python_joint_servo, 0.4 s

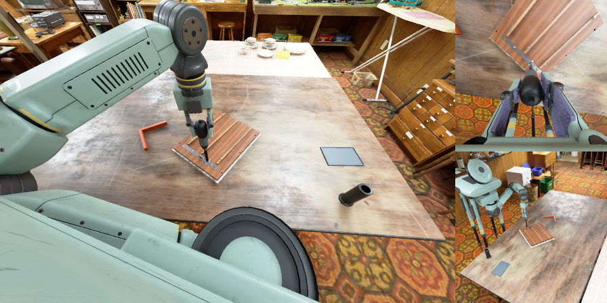R joints -103 110 63 122 59 100 -52, 510 203 968, 0 0 -100, 43 -90 0, 36. Torso joints 576. Base. Head 19 53. Camera 226 24 1297, 56 19 -80, 32 -95 0
arm.servo_j([-1.800, 1.915, 1.107, 2.127, 1.026, 1.749, -0.903])
arm.gripper.move(0.036)
torso.move(0.576)
base.move(0.000, 0.000, 0.000)
head.move(0.326, 0.932)

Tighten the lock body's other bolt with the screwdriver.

arm.servo_j([-1.786, 1.916, 1.120, 2.139, 1.032, 1.732, -0.922])
arm.gripper.move(0.000)
